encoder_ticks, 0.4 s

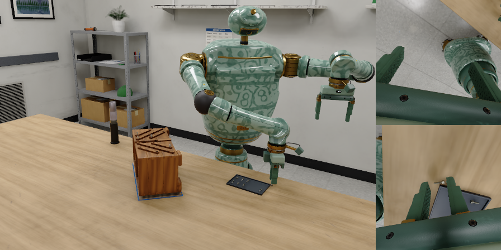R joints 82 4 -101 75 -129 88 -27, 472 28 30, 0 1 -100, 97 -24 0, 26. L joints 97 53 -76 112 140 -128 85, 454 249 273, -1 0 -100, -34 -94 0, 100. Torso joints 300. Base. Camera 1535 -492 626, -94 15 -32, 16 99 2
2981,2089,894,2905,575,3048,1743,26,3147,2653,1187,3319,3636,588,3015,100,300,0,0,2048

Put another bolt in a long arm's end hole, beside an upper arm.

2966,2086,888,2889,572,3033,1736,25,3147,2653,1187,3319,3636,588,3015,100,300,0,0,2048
